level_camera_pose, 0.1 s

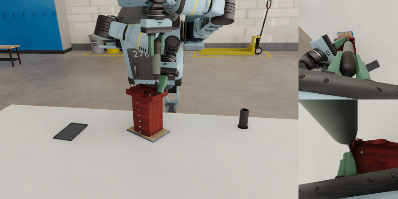R 35 355 949, -27 76 -59, -91 0 40, 0. L 20 192 938, -3 100 -2, -87 -4 -49, 32. Base. Camera 575, -1 38 92, 100 4 0
R509589487473576441409500540000 L505548485497600498413496451032 B500500500

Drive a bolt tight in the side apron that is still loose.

R509590487474577441409500541000 L505550484497600498412496452022
